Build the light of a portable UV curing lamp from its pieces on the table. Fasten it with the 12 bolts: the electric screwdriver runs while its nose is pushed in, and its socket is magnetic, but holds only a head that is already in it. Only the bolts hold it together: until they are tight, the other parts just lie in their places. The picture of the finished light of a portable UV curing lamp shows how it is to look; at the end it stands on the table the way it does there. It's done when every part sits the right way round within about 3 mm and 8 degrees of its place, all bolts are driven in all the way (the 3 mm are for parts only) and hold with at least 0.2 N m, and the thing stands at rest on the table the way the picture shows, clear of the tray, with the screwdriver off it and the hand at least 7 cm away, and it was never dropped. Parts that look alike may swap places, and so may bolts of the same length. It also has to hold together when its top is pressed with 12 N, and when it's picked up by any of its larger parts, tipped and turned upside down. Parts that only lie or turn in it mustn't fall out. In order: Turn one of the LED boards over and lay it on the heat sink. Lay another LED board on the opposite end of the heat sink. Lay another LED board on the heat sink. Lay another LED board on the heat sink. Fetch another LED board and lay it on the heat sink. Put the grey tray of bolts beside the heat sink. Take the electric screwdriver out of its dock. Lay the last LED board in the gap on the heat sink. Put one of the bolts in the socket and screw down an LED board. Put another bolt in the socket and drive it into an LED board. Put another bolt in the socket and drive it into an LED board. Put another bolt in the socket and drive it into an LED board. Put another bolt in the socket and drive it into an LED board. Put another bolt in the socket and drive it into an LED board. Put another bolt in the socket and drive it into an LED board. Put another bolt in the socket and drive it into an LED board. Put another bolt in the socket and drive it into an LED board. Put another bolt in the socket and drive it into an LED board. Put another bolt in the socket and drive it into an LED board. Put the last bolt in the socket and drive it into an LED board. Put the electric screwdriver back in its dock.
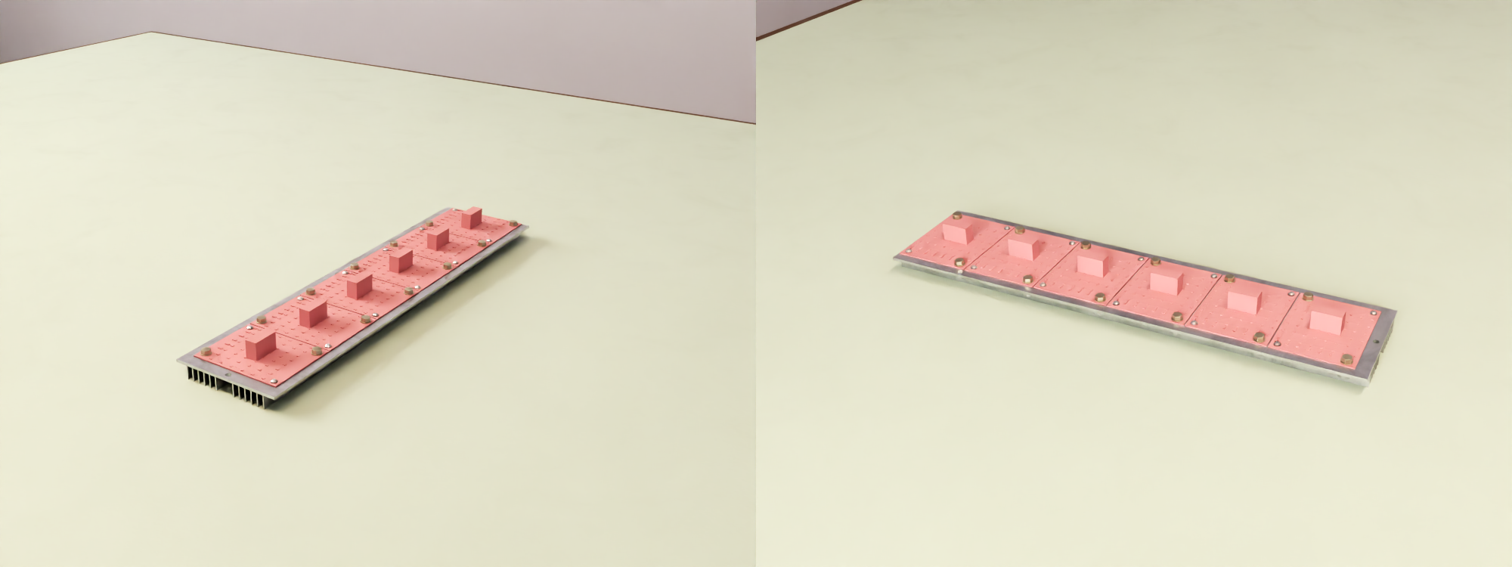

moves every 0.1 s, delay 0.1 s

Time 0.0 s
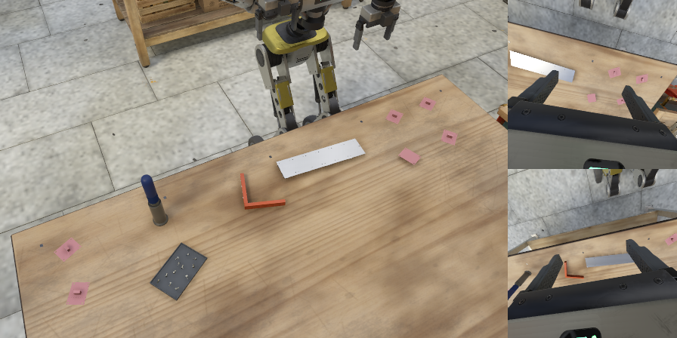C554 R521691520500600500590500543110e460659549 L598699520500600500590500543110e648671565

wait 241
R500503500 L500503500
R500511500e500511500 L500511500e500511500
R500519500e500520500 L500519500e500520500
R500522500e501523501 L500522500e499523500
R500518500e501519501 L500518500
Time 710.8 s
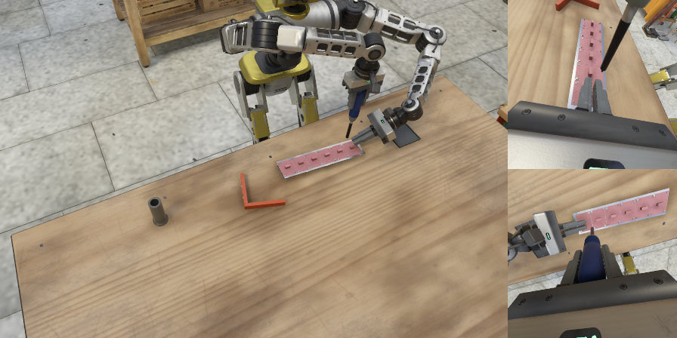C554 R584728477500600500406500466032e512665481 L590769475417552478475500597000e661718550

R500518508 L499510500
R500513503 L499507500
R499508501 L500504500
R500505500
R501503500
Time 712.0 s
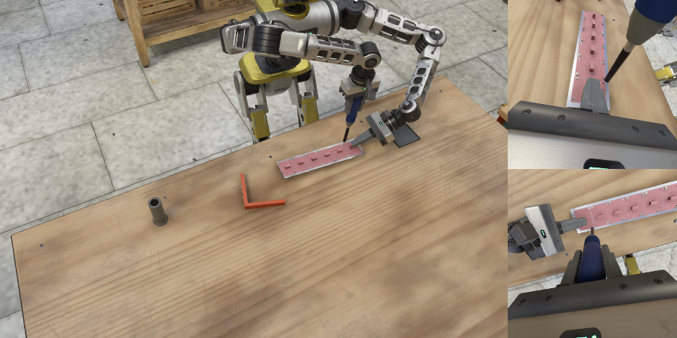C554 R584736480500600500406500466032e513668479 L590772475418554478474500597000e661719550

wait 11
R500500499
R501501499
R501501498
R500502499
R500502499
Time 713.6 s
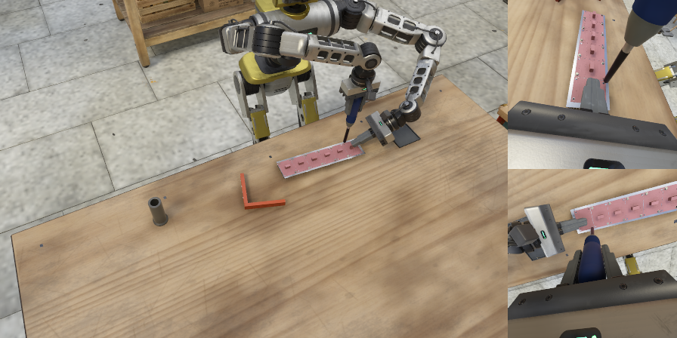C554 R584737480500600500406500466032e513668479 L590772475418554478474500597000e661719550

R500502500
R500502500
R500502499
hold
hold
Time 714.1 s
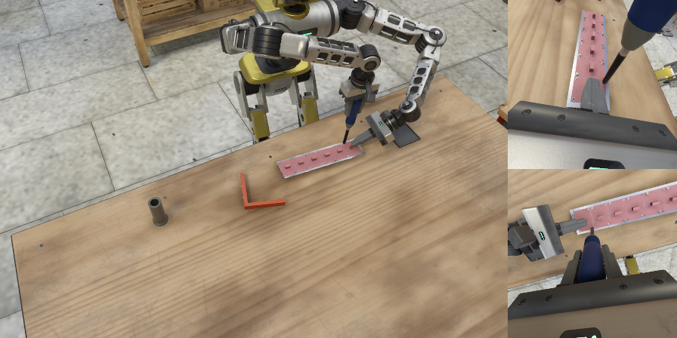C554 R584738480500600500406500466032e513669479 L590772475418554478474500597000e661719550

hold
hold
hold
hold
hold
hold
hold
R500499500
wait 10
R500501500
R500503501
R500504501
R500504500
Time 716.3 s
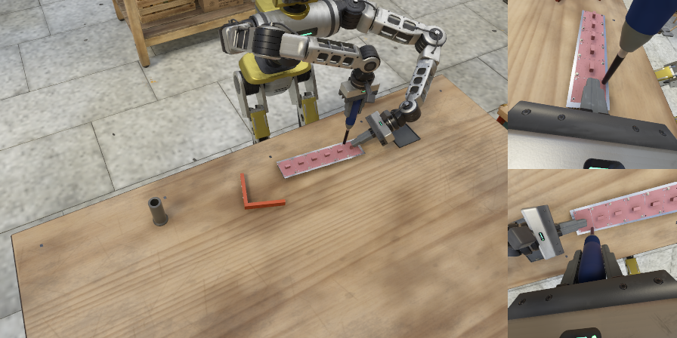C554 R584739480500600500406500466032e513669479 L590772475418554478474500597000e661719550

hold
R500504500
hold
R500504500
hold
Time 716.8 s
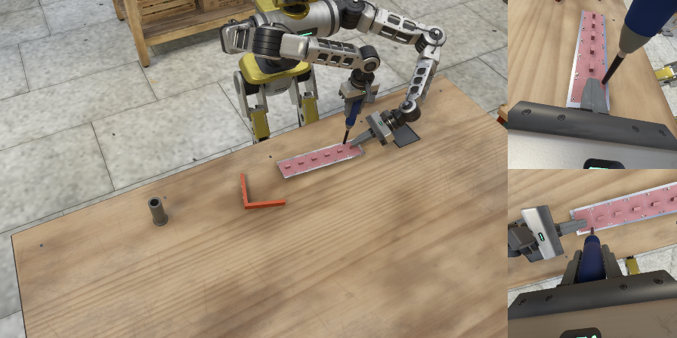C554 R584739480500600500406500466032e514669479 L590772475418554478474500597000e661719550

hold
hold
R500504500
hold
hold
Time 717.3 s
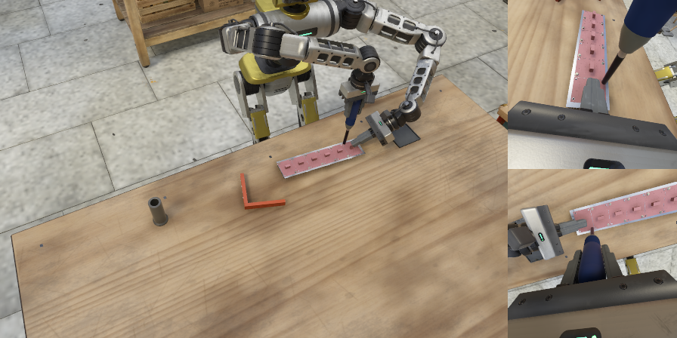C554 R584739480500600500406500466032e514669479 L590772475418554478474500597000e661719550

hold
hold
hold
R500504500
hold
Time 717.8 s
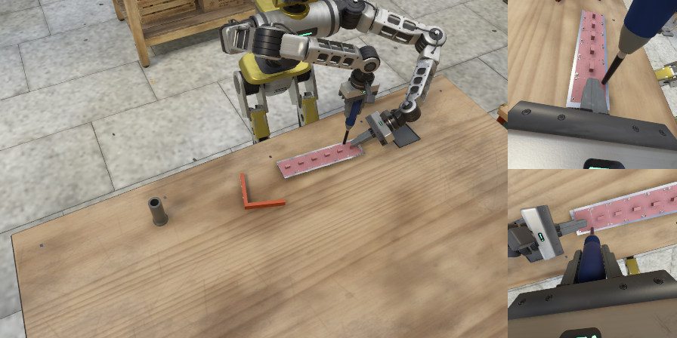C554 R584739480500600500406500466032e514669479 L590772475418554478474500597000e661719550

hold
hold
R500504500
hold
R500504500
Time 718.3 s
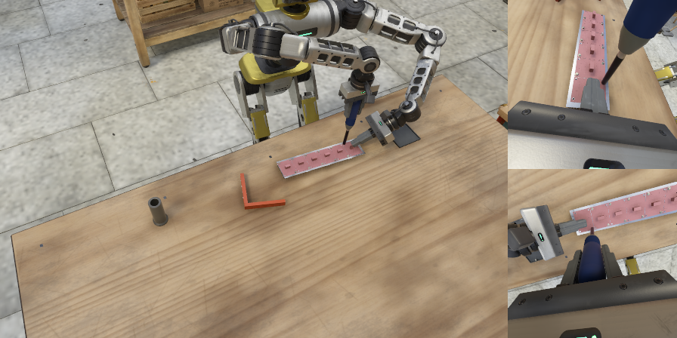C554 R584739480500600500406500466032e514669479 L590772475418554478474500597000e661719550

hold
R500504500
hold
R500504500
hold
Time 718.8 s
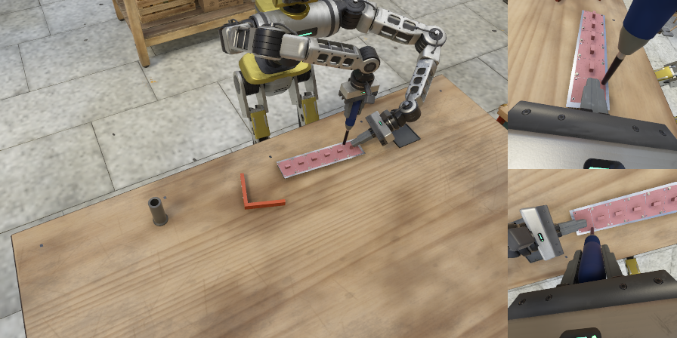C554 R584740480500600500406500466032e514669479 L590772475418554478474500597000e661719550

R500504500
hold
R500504500
hold
R500505500
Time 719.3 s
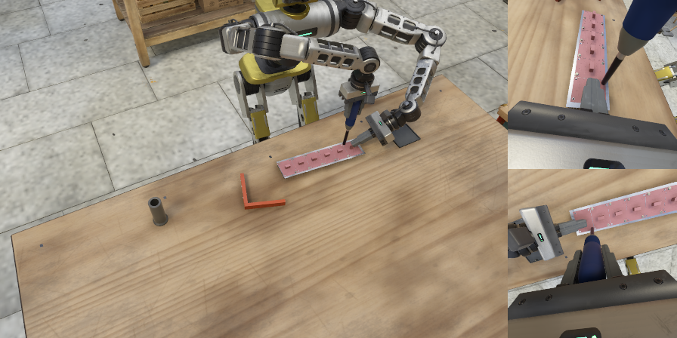C554 R584740480500600500406500466032e514669479 L590772475418554478474500597000e661719550

hold
hold
hold
hold
hold
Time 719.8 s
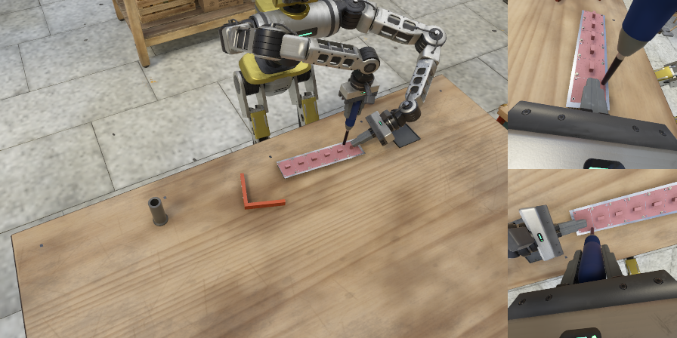C554 R584740480500600500406500466032e514670479 L590772475418554478474500597000e661719550

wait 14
R500503500
R500501500
R500498500
R500495500
R500490500
R500483501 L501503501
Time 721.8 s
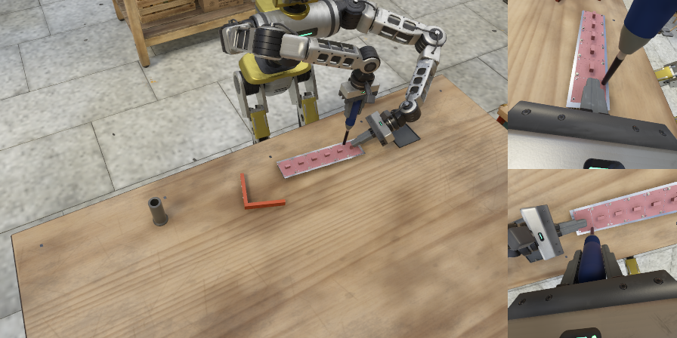C554 R584739480500600500406500466032e514669479 L590772475418553478474500597000e661719550

R500482501 L501502501e500495498
R500484500 L501499501
R500486499 L500494500
R500490500 L500490500
R500493500 L500489500
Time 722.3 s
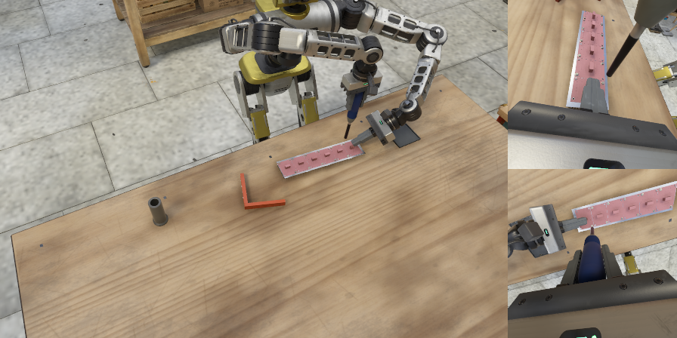C554 R584731480500600500406500466032e513666480 L590770475419554479474500597000e661717549

L500491500
L500494500
L500497500
hold
hold
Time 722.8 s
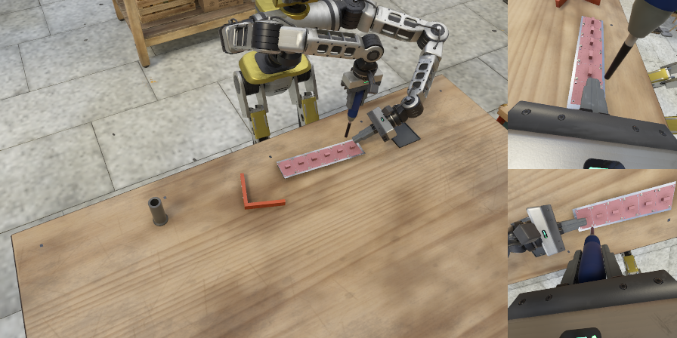C554 R584730480500600500406500466032e512666481 L590767475419554479474500597000e662715550

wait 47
R500498499 L500500501500499499500
R500495497 L503499504501497496500
R500491494 L508497509503495491500
R499485489 L515496516506491485500
R499480485 L521494523508488480500
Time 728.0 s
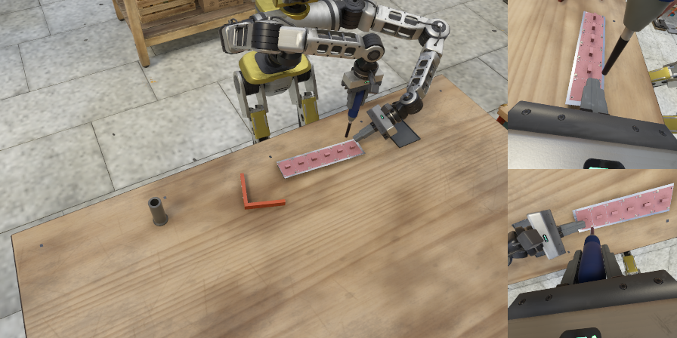C554 R584728479500600500406500466032e512666481 L592767477423560476471500596000e663712552

R499477484 L527492529511484475500
R500479486 L531491533515481473500
R500484489 L531493533517478475500
R500490493 L530497533517475478500
R500495497 L528501531515471483500e500494510
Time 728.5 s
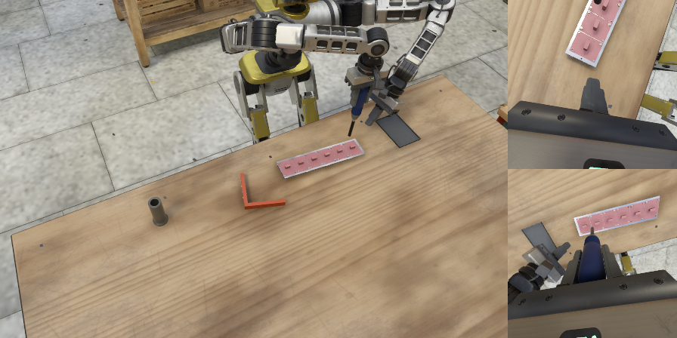C554 R584718471500600500406500466032e512665481 L606763492464590476442499582000e664695563

L527504528513466489500
L526507526511462493500
L524509526510460496500e503512516
R500499500e500497503 L523510526509459498500
L522510526508459499500
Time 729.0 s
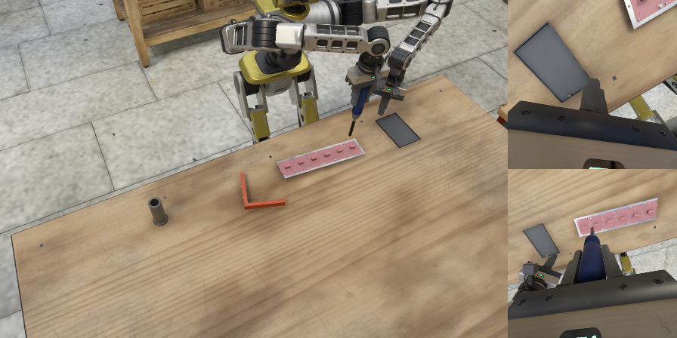C554 R584717470500600500406500466032e512665482 L620765507495599486405500531000e665696571

L520511524508462500500
L518512521507466501500
L515511515505473501500
L511510510504481500500
L506508506503490500500
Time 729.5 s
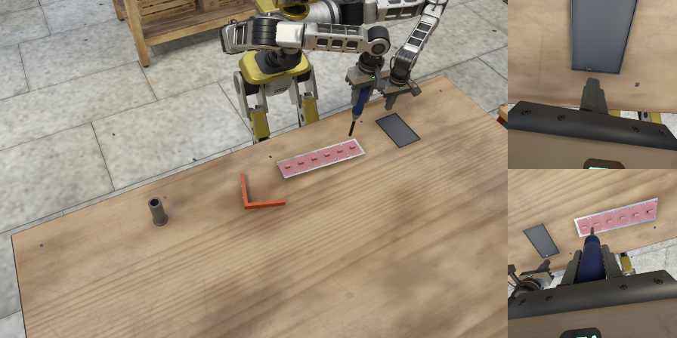C554 R584717470500600500406500466032e512664482 L631771518500600498406499466000e666702581

L502506502
L500503501500499500500
hold
hold
hold
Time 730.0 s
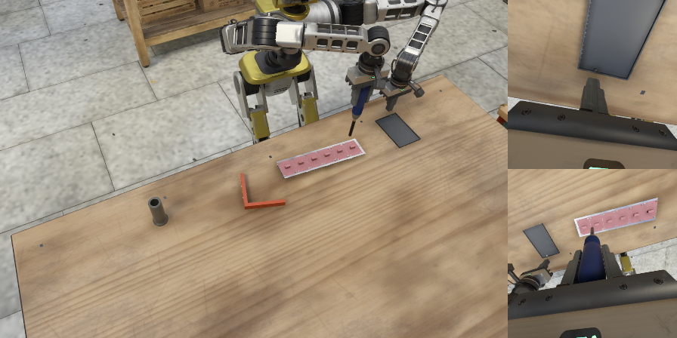C554 R584717470500600500406500466032e512664482 L632774520500600500410500457000e666703581

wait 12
L500502499
L500505499
L500508499
L500510498
L500509497
